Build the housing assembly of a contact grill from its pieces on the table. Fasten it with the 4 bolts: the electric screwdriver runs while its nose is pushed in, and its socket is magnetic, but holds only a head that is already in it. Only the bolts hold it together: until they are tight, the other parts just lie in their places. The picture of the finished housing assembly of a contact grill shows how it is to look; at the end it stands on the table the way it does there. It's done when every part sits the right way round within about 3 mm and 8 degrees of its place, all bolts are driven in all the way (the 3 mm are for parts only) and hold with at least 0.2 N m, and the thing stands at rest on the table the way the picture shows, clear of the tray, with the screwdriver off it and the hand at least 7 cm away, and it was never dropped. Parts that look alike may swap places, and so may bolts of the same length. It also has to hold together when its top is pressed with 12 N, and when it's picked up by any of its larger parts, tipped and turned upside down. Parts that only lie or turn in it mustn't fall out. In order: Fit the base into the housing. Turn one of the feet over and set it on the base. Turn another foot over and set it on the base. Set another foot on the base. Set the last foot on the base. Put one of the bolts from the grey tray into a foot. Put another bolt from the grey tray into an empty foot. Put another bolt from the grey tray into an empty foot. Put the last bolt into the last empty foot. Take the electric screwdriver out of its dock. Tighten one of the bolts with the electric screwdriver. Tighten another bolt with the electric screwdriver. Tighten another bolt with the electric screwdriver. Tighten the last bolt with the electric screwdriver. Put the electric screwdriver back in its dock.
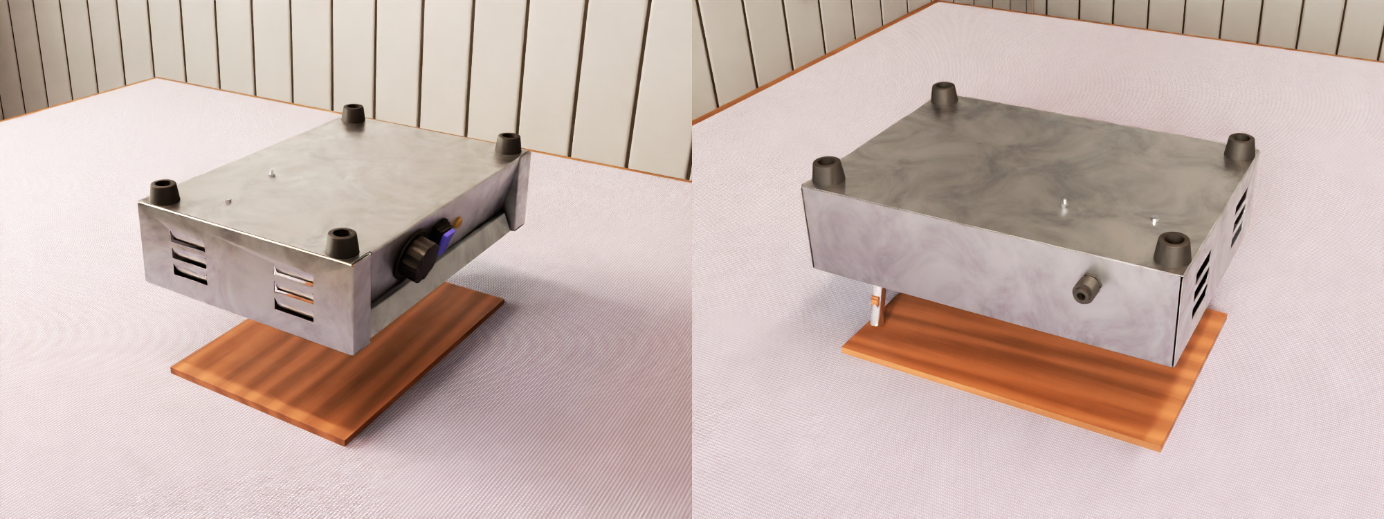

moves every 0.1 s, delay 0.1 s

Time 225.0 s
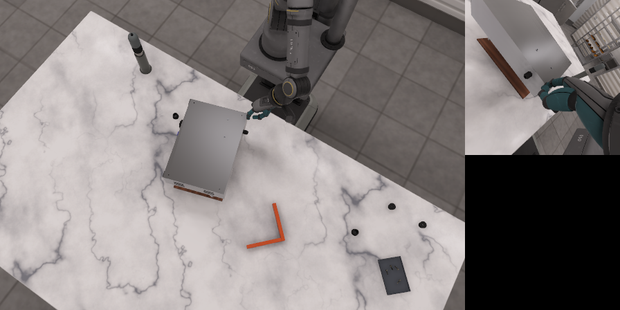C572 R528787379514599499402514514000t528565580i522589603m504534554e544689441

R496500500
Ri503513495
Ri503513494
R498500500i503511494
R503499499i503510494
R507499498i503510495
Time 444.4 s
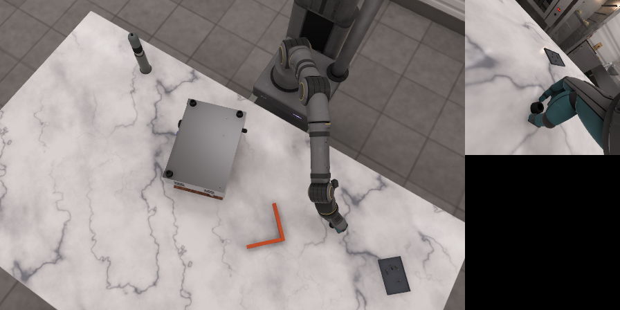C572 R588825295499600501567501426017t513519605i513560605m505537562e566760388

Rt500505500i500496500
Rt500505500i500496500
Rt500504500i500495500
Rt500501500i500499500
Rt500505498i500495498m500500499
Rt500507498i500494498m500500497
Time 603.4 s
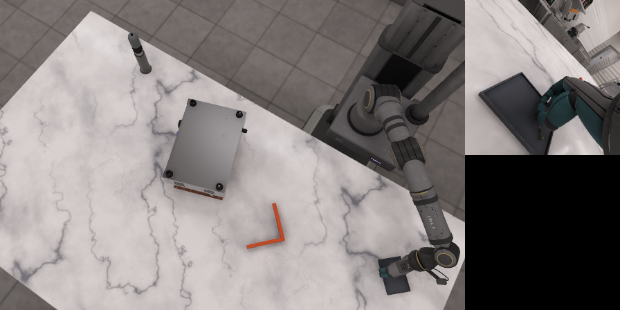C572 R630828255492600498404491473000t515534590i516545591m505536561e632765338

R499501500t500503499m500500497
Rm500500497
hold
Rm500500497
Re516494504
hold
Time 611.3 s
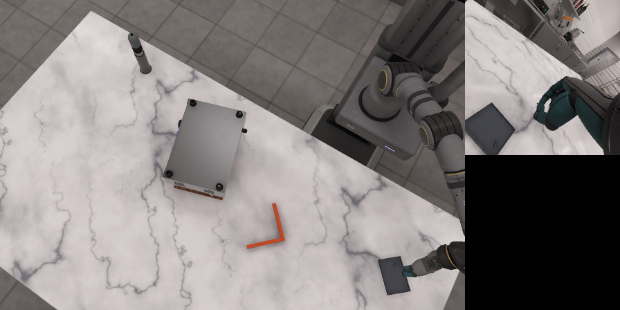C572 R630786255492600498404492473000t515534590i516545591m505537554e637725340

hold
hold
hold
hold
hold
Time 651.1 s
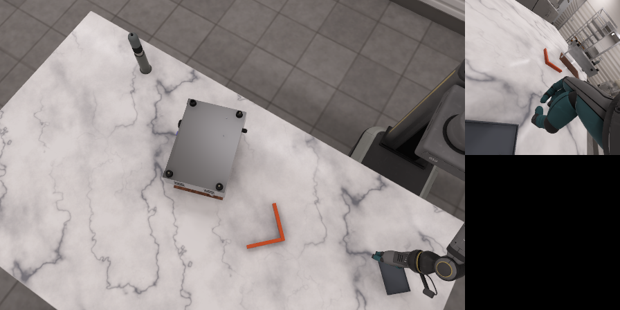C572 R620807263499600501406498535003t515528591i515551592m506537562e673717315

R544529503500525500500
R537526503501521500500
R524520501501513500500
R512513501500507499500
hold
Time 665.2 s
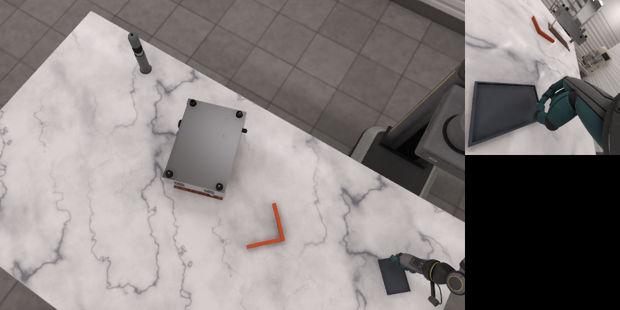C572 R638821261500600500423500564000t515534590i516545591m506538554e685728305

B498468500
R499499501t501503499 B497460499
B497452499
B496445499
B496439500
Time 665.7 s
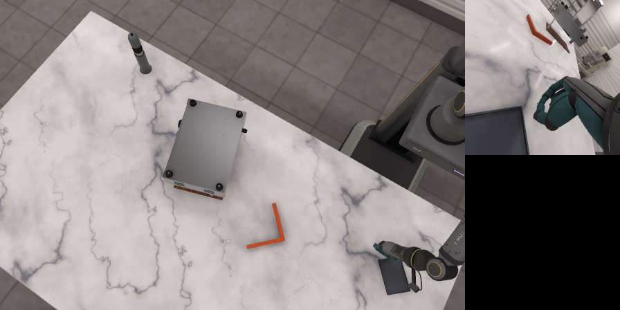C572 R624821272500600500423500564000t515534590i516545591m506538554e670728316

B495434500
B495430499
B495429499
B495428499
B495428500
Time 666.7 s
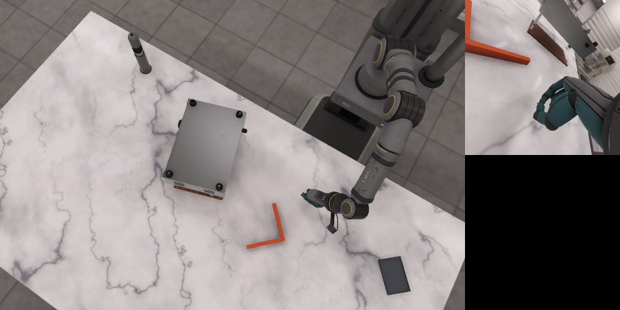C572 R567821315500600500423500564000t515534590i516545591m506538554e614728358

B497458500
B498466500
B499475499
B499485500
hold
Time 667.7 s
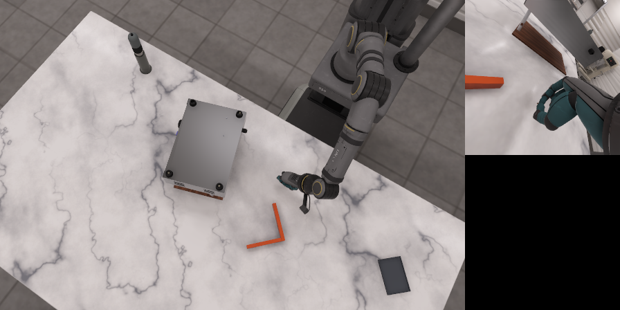C572 R549821328500600500423500564000t515534590i516545591m506538554e596728372

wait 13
R499499501
R494493505500499500500
R488485510
R479474518501497499500
R473467524502496499500t500503498
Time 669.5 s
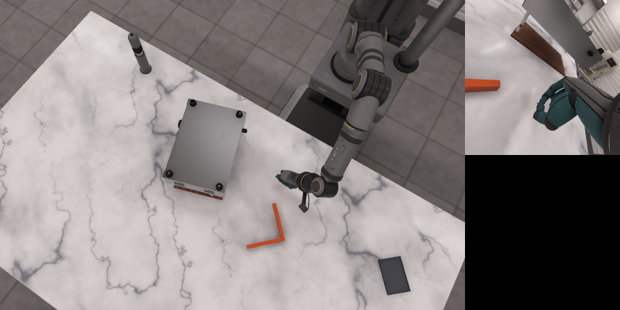C572 R548820329500600500423500564000t515534590i516545591m506538554e596726373

R469462527502496499500
R468461527502496499500
R468461527502496499500i500497499
R468461528502496499500
R468462528502496499500
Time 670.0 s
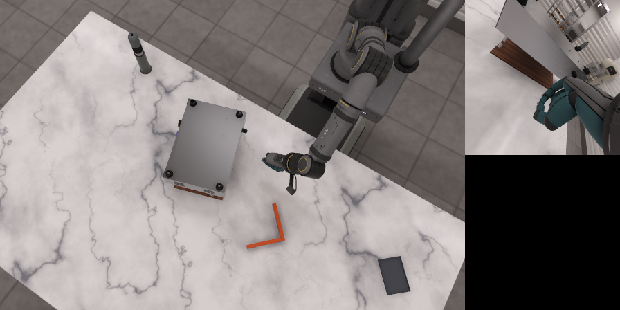C572 R534803341502600503419500558000t515534590i516545591m506538554e592713382

R468462528502496499500
R467465528502495499500
R465468530501495499500
R462476532502495499500
R460483535502495499500
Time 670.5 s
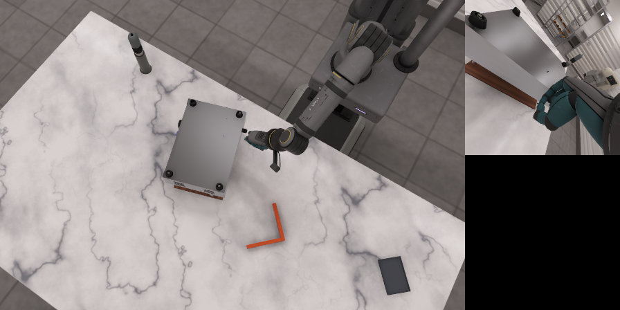C572 R519786354503600505415500552000t515534590i516545591m506538554e589704392

R458489536503494499500
R457491537502494499500
R457493537502494499500
R456495537502494499500
R456495537502494499500
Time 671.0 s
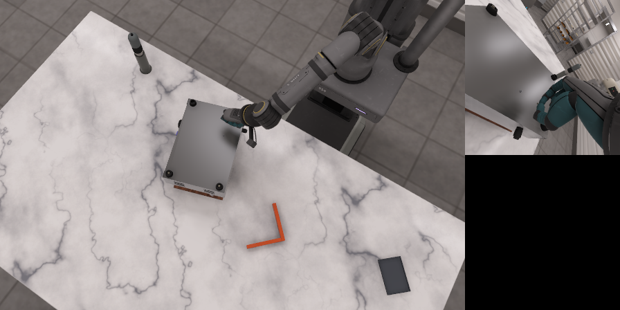C572 R502781369505600509411500545000t515534590i516545591m506538554e583702398

R456496537502494499500
R457496537502494499500
R458497537502494499500
R460502535502494500500
R465507531501495500500
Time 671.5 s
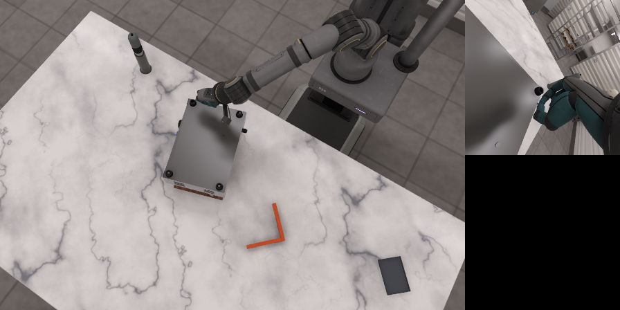C572 R481779388506599513407501536000t515534590i516545591m506538554e572706403

R476510521501497500500
R488510511
R496506503
hold
hold
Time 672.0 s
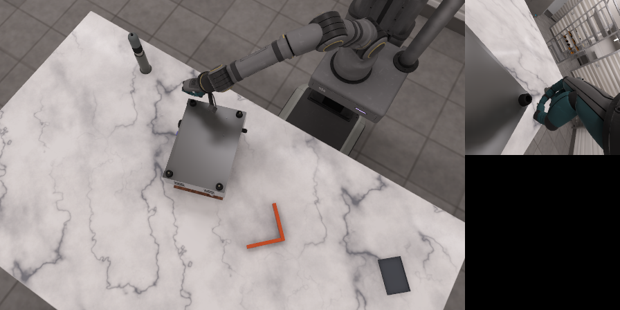C572 R471782397506599515405501531000t515534590i516545591m506538554e565711406

R500500500
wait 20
Ri501497498
hold
hold
hold
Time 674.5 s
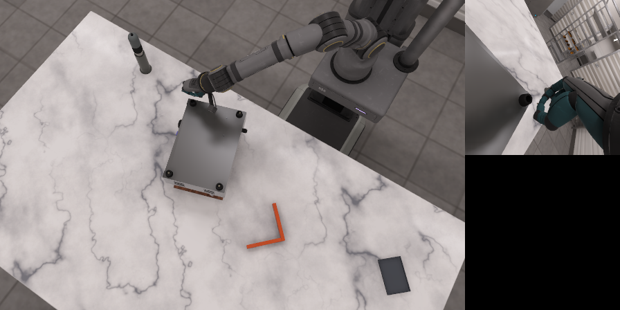C572 R470782397506599515405501531000t515534590i516545591m506538554e565711406

hold
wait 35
Rt500503499
R500500499
R499500496
R497501493500499500500
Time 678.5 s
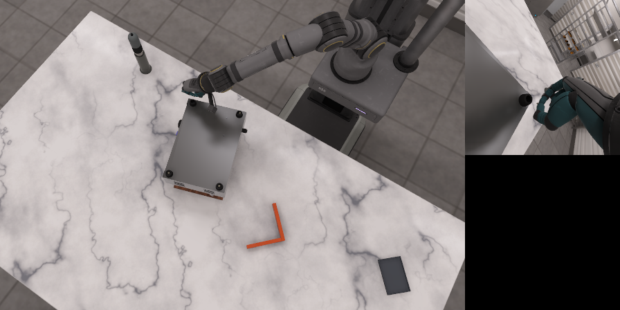C572 R470782397506599515405501532000t515534590i516545591m506538554e565711406

R496502490
R496503490
R497503492
R498503495
R499504497
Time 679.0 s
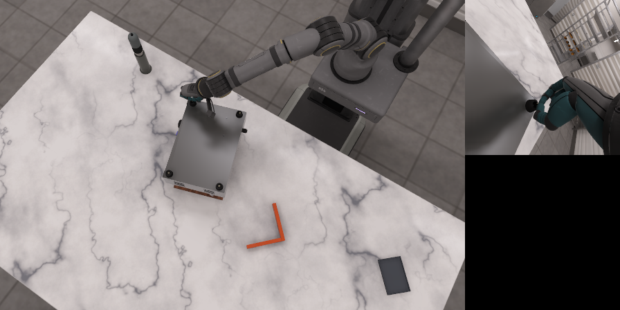C572 R469784393506599515405501531000t515534590i516545591m506538554e564713404

R499504499
R499503500
hold
R500500500
hold
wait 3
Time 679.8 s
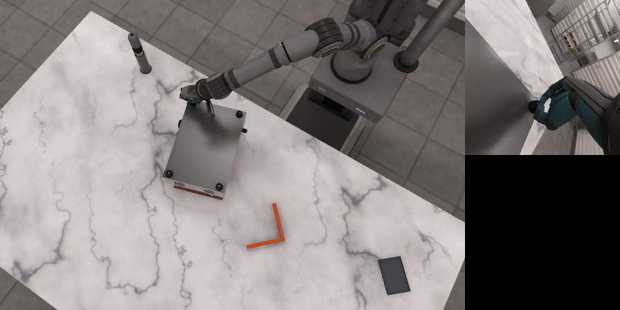C572 R469785393505599515405501531000t515534590i516545591m506538554e563714404

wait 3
Rt500502499i500498499
Rt500501500i500499500
Rt500499500i500501500
Rt500498500i500502500
Rt500497500i500503500
Rt500495500i500505500m500499502
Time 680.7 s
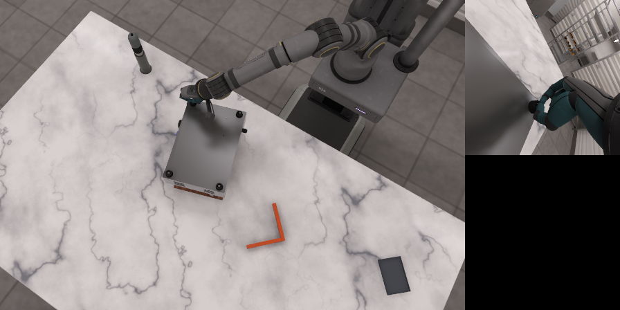C572 R469785393506599515405501531000t515533590i516546591m506538554e563714404

Ri499504500m500499505
Rm500499506
Rm500500505
Rm500500504
hold
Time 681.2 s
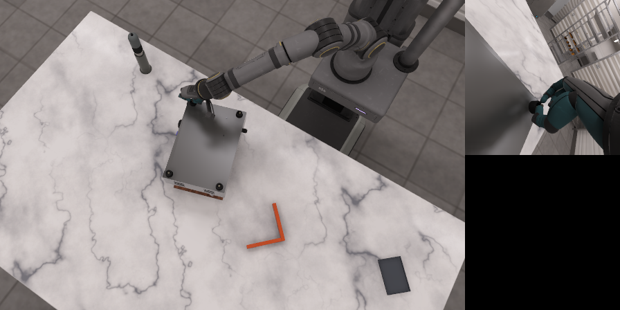C572 R469785393506599515405501531002t515529590i515551591m506537559e563714404

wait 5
R500499500
R500497500
R501495501499500500500
R502494503496500501500
R504495506492500503500
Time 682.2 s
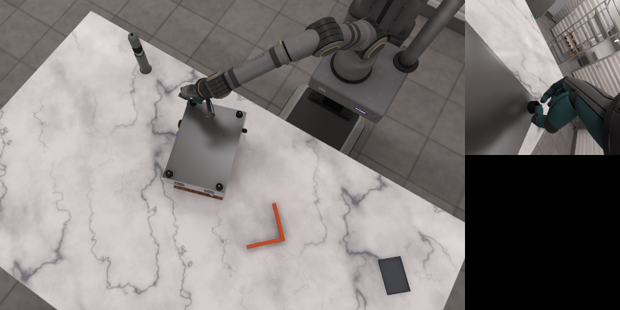C572 R469784393505599514405501531002t515528590i515551591m506537562e563714404

R505496508489500504500
R506497508489500504500
R504499506492500502500
hold
R500500500
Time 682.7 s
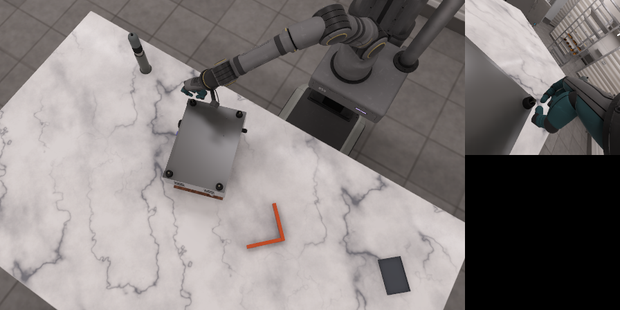C572 R471783395501600500405501531002t515528590i515551591m506537562e567707409

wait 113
Rt500503500i500497500
R500500500500499500500t499505500i500496500
R499500500500495500500i500496500
R497500501500484500500t500504500i501495500
R495500501500472500500t500503500
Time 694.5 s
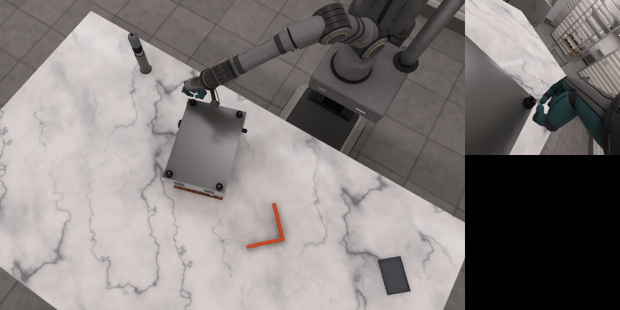C572 R471783395501600500405501530000t515531590i515548591m506537562e567707410

R493500501500465500500t500503500i500496500
R493500500500462500500t500499500i500499500
R493499500500461500500t501505497i501494497m500500499e483508549
R493499500499462500500t502512492i503488492m500500498
R493499500499464500500t503519487i504483487m500500497
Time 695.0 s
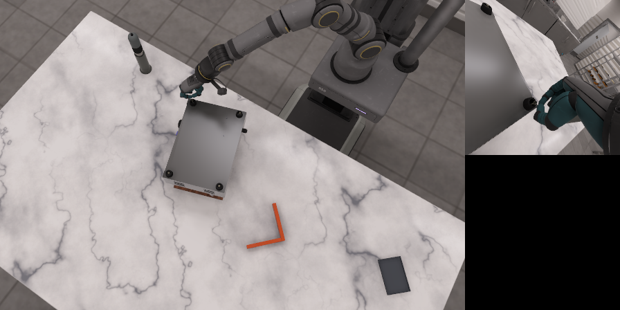C572 R468783396501600501403502478000t514534590i516544592m506537562e562707425

R494501499499468500500t504519486i504483486
R497505499499479500500m500500497
R499508499t504519486
Rm500500497
hold
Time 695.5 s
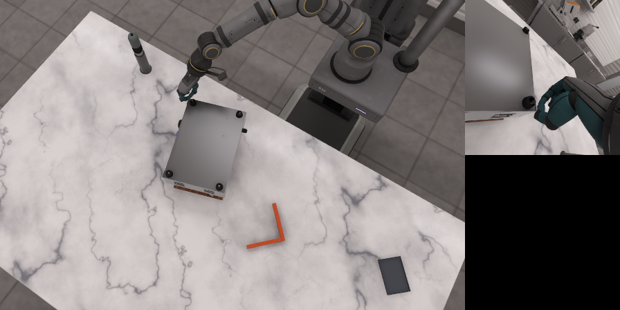C572 R466785396501600501420501440000t514535590i516542591m506537558e556715438

R500501500m500500497
hold
R500500500m500500498
Rm500501498
hold
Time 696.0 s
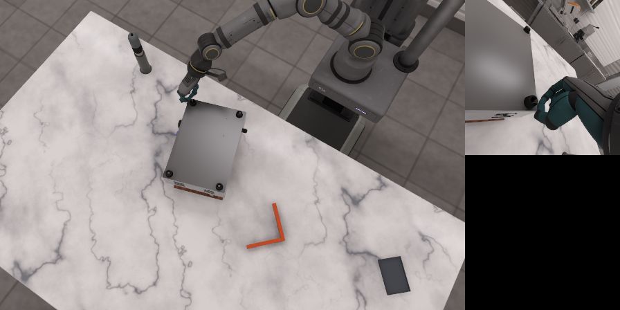C572 R466785396501600501420501440000t514535590i516542591m506537554e555715438

hold
R501499499
R501499498
R501500498
R501500498
R502500498
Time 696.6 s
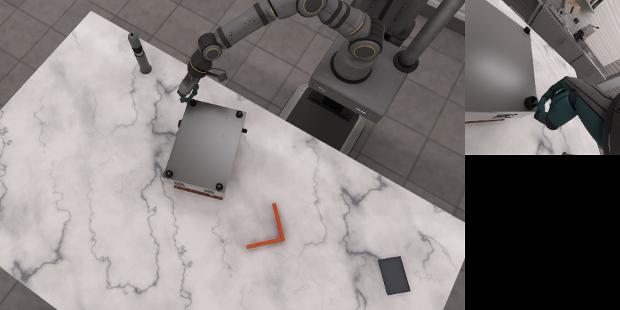C572 R466785395501600501420501440000t514535590i516542591m506538553e556715438

R502500497
R502500497
hold
R501500498
R501500498
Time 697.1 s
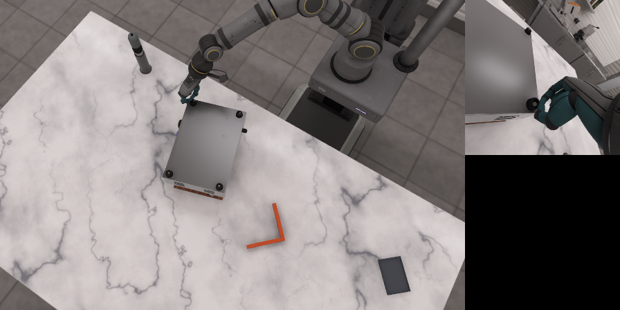C572 R467785394501600501420501440000t514535590i516542591m506538553e556714438

hold
hold
hold
hold
hold
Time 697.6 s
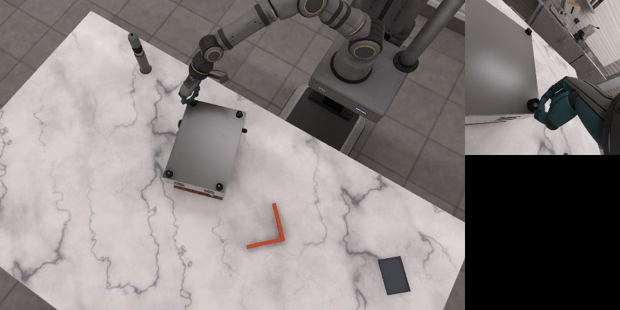C572 R467785394501600501420501440000t514535590i516542591m506538553e556714438

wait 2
R500499500
R499498501
R499495501
R499493501
R499492502
R499494505
R499497505
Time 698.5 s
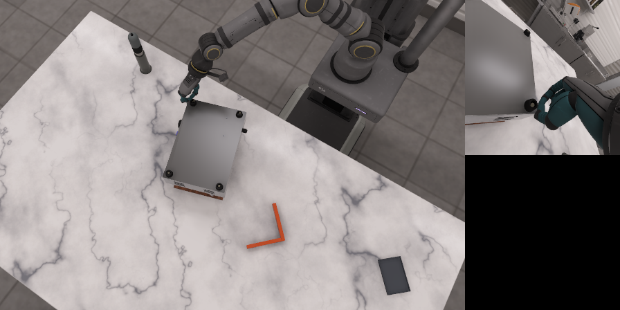C572 R467784394501600501420501440000t514535590i516542591m506538553e556714438

hold
hold
R500500500
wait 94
R500499500500503500500
R502497500500512500500
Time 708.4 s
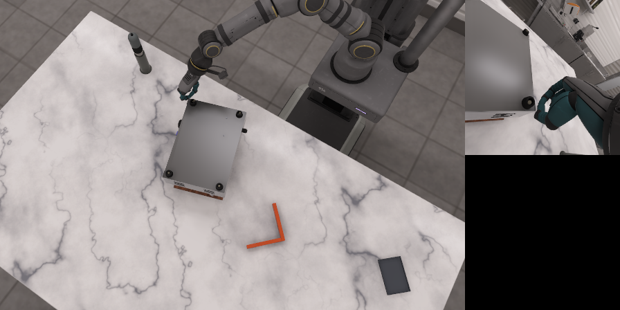C572 R466783396501600501420501440000t514535590i516542591m506538553e557714438

R504496500500521501500
R505495500500527501500
R505496501500529500500
R504497501500530500500
R504498500500531500500
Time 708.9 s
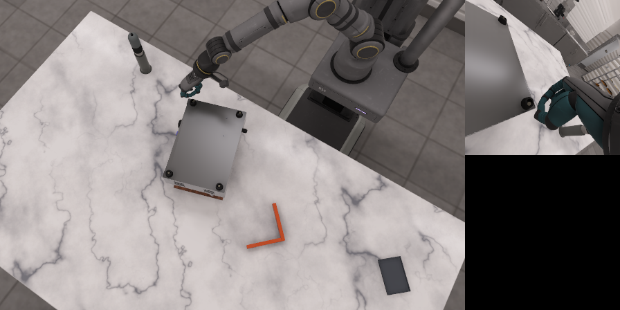C572 R468781396501600500404501472000t514535590i516542591m506538553e562707430

R504498499500531500500
R504498499501531500500
R504498499501531500500
R504499498501531501500
R504499497501531501500e501509476
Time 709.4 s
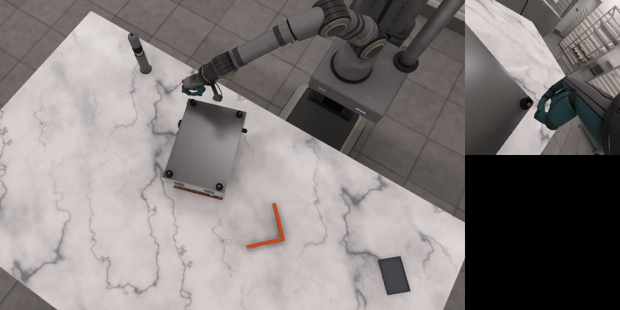C572 R470781396501600499402501521000t514535590i516542591m506538553e567705414

R504501497501531500500
R503501498501531500500
R503502497501531500500
R503503496500530500500
R503504496500530500500
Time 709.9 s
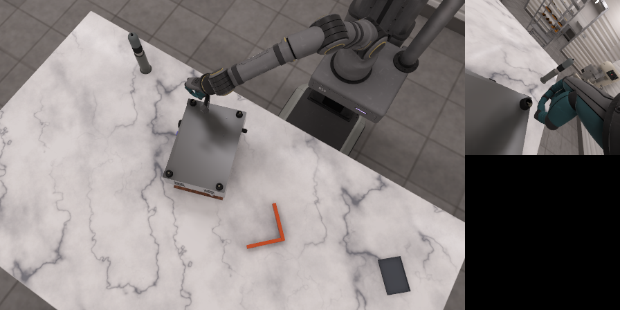C572 R472781395500600500424500565000t514535590i516542591m506538553e566711404

R503504496500528500500
R502503496500524500500
R502502498500514499500
hold
hold
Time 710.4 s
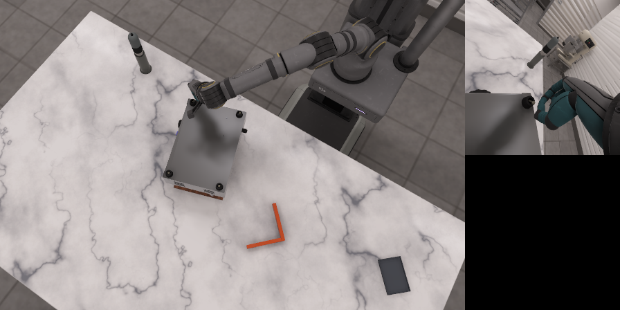C572 R473782393500600499451501587000t514535590i516542591m506538553e561722399

R500500500500500500500
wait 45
Rt504518487i504483487
R500498500t502512492i502490492m500500503
R499498499500501500500t501504497i500498497m500498506
R496500497500504500500t500492500i498509500m499499506
R494504496500507500500t500491501i498510501
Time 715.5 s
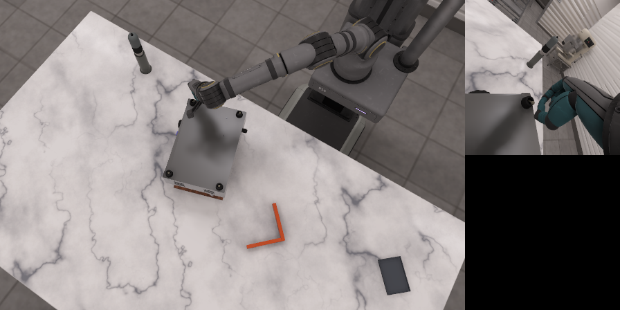C572 R473782393500600499452501588000t514535590i516543591m506536557e560722399

R495504497500506500500i499508501m500500503
Rm500500502
R500500500t500498500m500500502
Rm500500502
hold
hold
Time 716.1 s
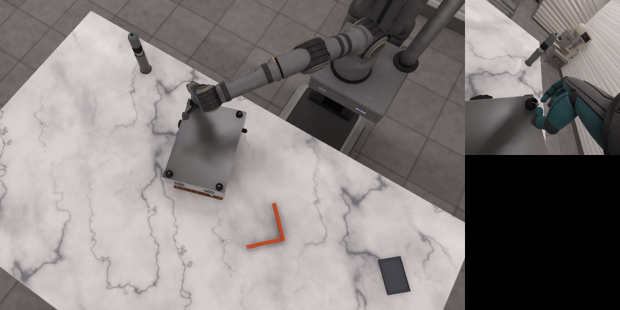C572 R471783392501600499457501590006t514526591i515553591m505536562e557728399

hold
R500500500
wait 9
R499502500
R499504500
R499505500
R500503499
R500501498
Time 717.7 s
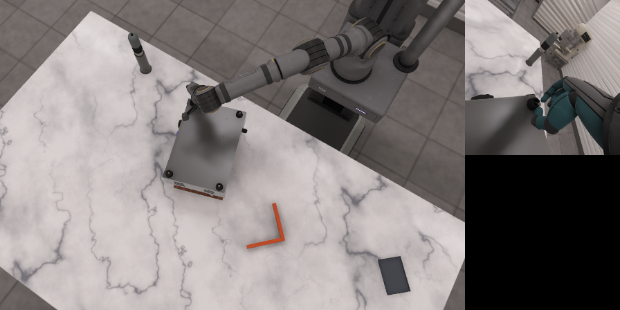C572 R471785392501600500457501590006t514526591i515553591m505536562e557729399

hold
R500500498
hold
R501500498
hold
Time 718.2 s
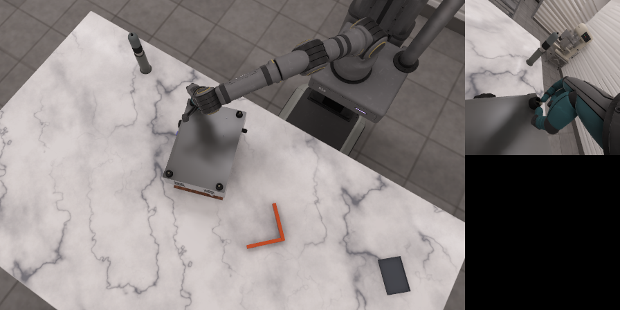C572 R471785392501600499457501590006t514526591i515553591m505536562e557729399

hold
R500499500
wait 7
R500499501
R500496502
R500493502
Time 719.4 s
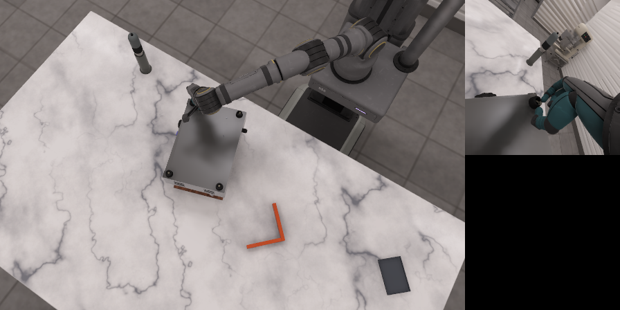C572 R471785391501600499457501590006t514526591i515553591m505536562e557729398

R501492503500497500500
R504494505500494500500
R505497506500494500500
hold
hold
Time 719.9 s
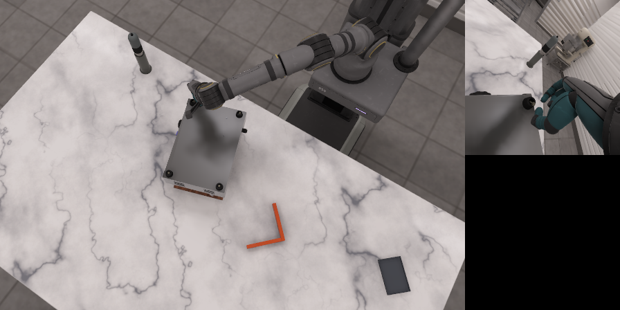C572 R472782393501600499452501588006t514526591i515553591m505536562e560724399

hold
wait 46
R500500500500499500500
R499499501500492500500
R499497502500483500500
R499496503500476500500
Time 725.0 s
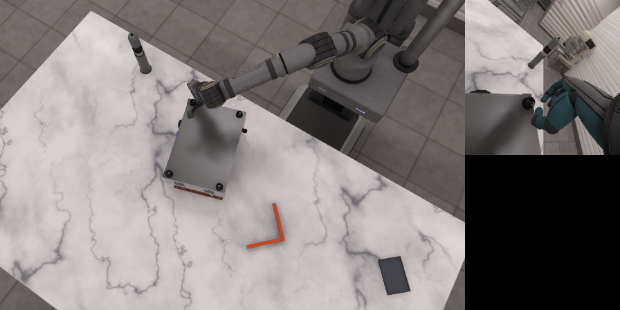C572 R472783394501600499447501585006t514526591i515553591m505536562e560722399

R498496503500473501500
R498497503500471500500
R497497503500470500500
R497498503500470500500
R496498504500470501500
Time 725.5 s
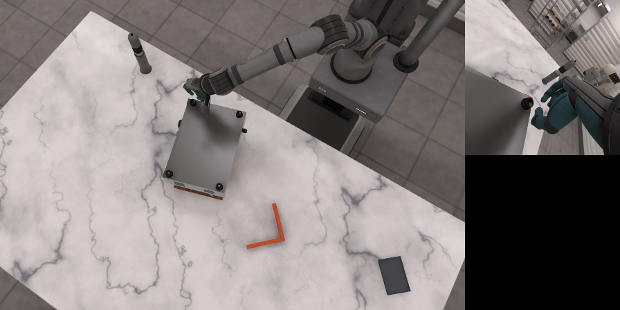C572 R471781395501600500416501554006t514526591i515553591m505536562e566711404

R496499503500470500500
R496499502499470500500
R496500501499470500500
R496499501499470500500
R496500500500470500500
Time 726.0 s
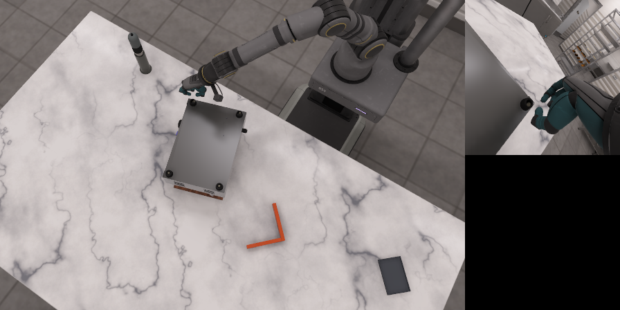C572 R470781396500600500401500514006t514526591i515553591m505536562e567705414

R495499500500470500500
R495500500500470500500
R495499500499471500500
R496500499499471499500
R496500498499471499500
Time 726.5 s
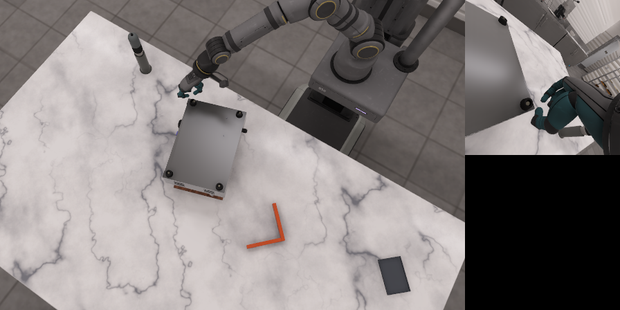C572 R467781396500600500407500463006t514526591i515553591m505536562e562707429

R496501498500470500500
R496501498500470500500
R496502498499470500500
R496503497499470500500
R497504497499471500500
